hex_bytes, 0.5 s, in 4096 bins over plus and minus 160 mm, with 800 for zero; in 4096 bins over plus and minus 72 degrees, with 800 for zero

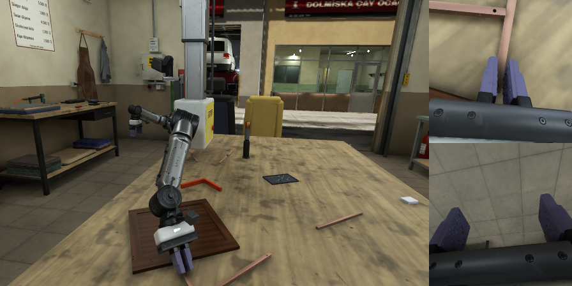R -563 393 1758, 0 100 0, -16 0 -99, 94. L -65 452 514, 37 72 -59, -85 0 -53, 12. Base. Camera 1235, 1 25 97, 100 -2 0

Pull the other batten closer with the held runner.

8008008008008008000007EC71E7F18AB7F5741E80800800800
